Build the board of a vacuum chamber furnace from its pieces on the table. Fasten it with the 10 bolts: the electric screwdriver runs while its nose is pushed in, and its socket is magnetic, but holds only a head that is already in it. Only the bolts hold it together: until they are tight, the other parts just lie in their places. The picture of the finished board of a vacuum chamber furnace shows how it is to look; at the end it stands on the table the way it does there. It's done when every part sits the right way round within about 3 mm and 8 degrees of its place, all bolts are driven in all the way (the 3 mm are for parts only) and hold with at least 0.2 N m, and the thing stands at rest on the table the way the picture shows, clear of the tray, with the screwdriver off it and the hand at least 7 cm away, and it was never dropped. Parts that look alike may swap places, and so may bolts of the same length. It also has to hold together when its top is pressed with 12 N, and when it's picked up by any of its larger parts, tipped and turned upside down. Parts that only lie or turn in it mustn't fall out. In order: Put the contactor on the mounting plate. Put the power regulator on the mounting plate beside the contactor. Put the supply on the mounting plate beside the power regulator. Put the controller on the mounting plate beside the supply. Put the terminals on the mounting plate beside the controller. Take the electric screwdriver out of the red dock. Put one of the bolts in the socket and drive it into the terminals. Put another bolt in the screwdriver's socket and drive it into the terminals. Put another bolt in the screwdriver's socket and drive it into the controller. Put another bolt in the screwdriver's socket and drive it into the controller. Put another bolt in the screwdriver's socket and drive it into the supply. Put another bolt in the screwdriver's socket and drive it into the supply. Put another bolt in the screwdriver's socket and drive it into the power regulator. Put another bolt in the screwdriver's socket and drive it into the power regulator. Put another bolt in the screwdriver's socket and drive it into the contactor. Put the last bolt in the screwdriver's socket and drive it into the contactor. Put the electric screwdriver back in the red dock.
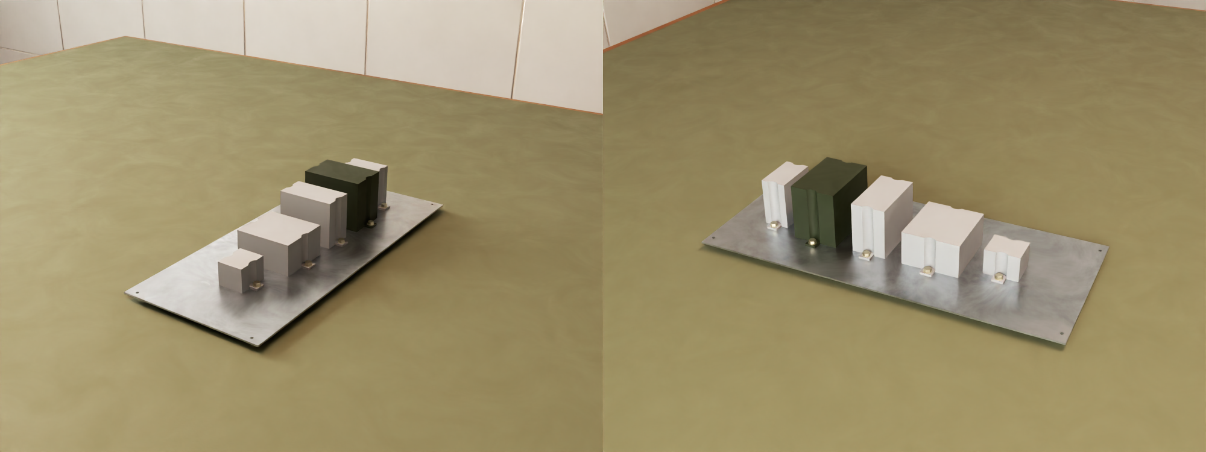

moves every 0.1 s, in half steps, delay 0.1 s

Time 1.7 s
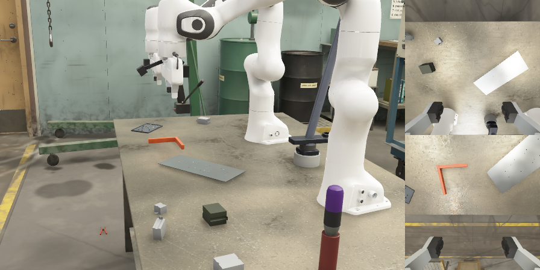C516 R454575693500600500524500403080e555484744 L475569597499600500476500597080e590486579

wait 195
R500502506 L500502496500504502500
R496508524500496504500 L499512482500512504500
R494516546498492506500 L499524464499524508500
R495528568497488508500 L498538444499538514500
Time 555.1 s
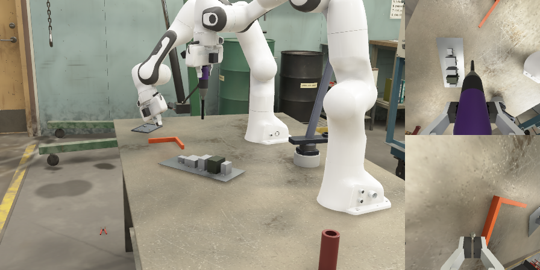C516 R453633745540584464540449424003e514502754 L501566681499600501557500582037e584490597

R556482424495540456500
R556482426496538454500
R556482424498536452500
R556480422498534450500
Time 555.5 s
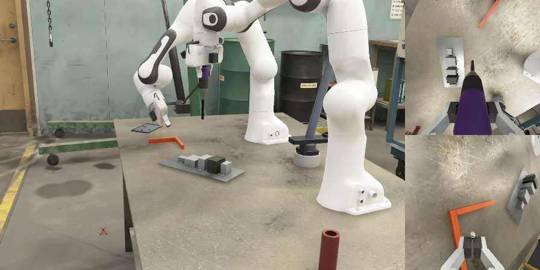C516 R465629729553568449497441419003e515502752 L501566681499600501557500582037e584490597

R556480422498530448500
R558480424498528448500
R556480422500528446500
R554480422502526446500
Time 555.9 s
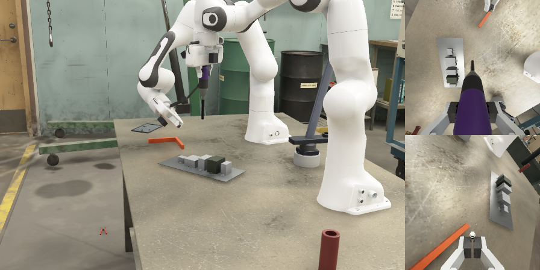C516 R477624712562545436457451424003e514502749 L501566681499600501557500582037e584490597

R556480424500522444500
R556478426501520442500
R554480428501518442500e483516481
R554480428500514444500
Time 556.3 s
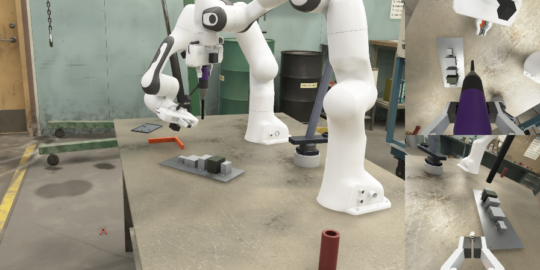C516 R489620696565520426430477432003e511505746 L501566681499600501557500582037e584490597

R549484434500510452500
R545488441499508462500
R534492457500506476500
R524498472499502488500
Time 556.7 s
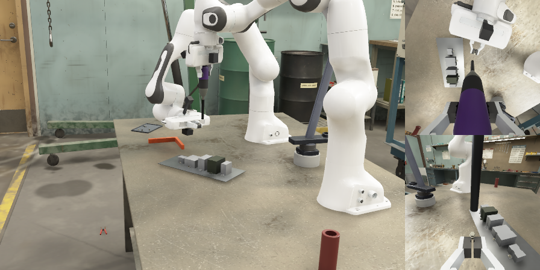C516 R498617683563501422422499437003e509507743 L501566681499600501557500582037e584490597

R511500485
R504500494500500498500
hold
hold
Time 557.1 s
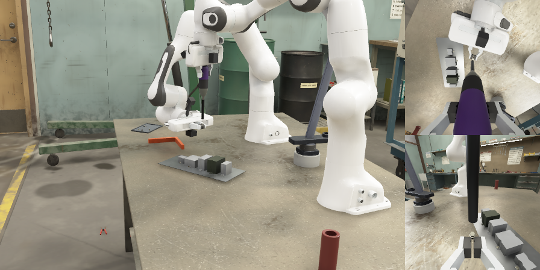C516 R500617681563500422422500437003e509507742 L501566681499600501557500582037e584490597

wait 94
L498502500
L498506500
L496514498
L496516498
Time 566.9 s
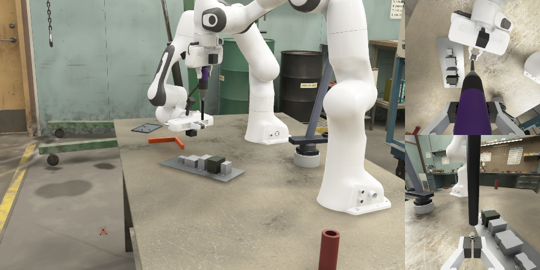C516 R500617681563500422422500437003e509507742 L500568681499600501557500582037e584491598

L496516498
L498510500
L500508500
L502508498
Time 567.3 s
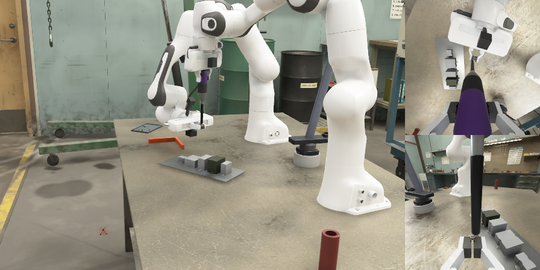C516 R500617682563500422422500437003e509507742 L500571680499600501557500582037e583491598

L502508500
hold
L500504500
L502504498
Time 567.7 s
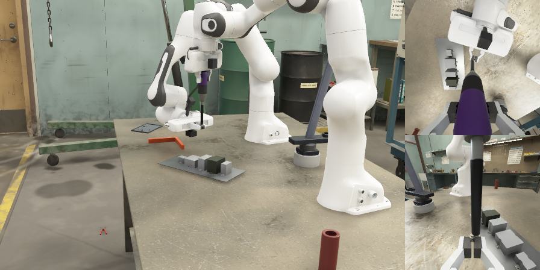C516 R500617682563500422422500437003e509507742 L500571680499600501557500582037e583491598

L502504496
L502502498
L502498498
L502496500
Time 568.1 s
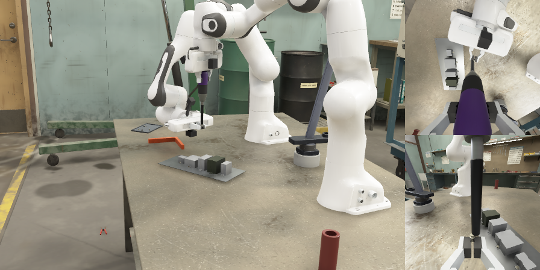C516 R500617681563500422422500437003e509507742 L500571680499600501557500582037e583491598

L502490502
L502482504
L502480506
R500502500 L500482506
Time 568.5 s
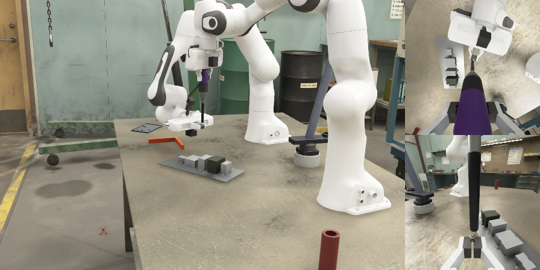C516 R500617681563500422422500437003e509507742 L501569681499600501557500582037e584490598

R500500500 L500490504
R500500500
hold
hold
hold
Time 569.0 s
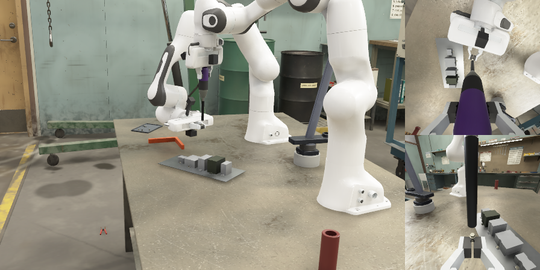C516 R500617681563500422422500437003e509507742 L500568681499600501557500582037e584491598

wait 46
L500504500
L498510500
L498514500
L498512502
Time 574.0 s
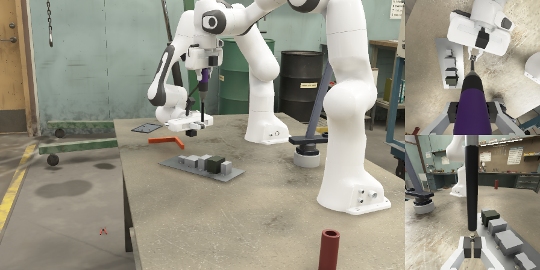C516 R500617681563500422422500437003e509507742 L500570681499600501557500582037e583491598

L498508502
L500508500
L500508500
L500510500
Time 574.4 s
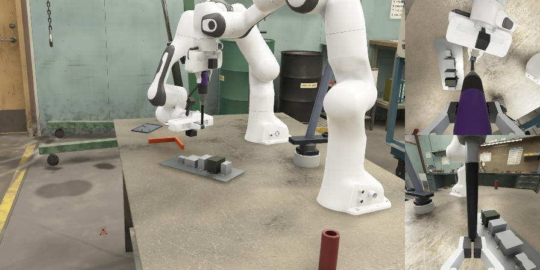C516 R500617681563500422422500437003e509507742 L500572681499600501557500582037e582491598

L500510500
L500508498
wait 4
L502502500
L500498502
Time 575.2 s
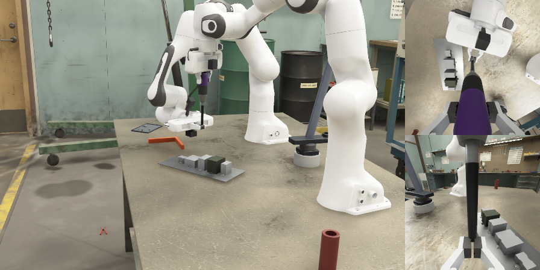C516 R500617681563500422422500437003e509507742 L500572681499600501557500582037e582491598

L500498502
hold
hold
L500502500500500500500
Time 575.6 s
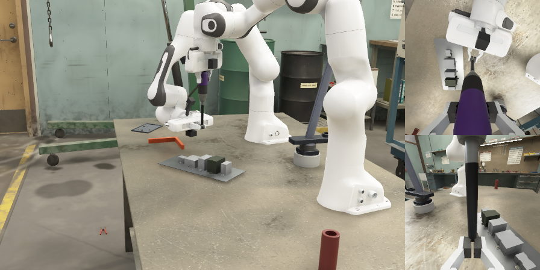C516 R500617681563500422422500437003e509507742 L500572682499600500557500582037e582491599

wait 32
R500498500500500500506
hold
hold
L500500500
hold
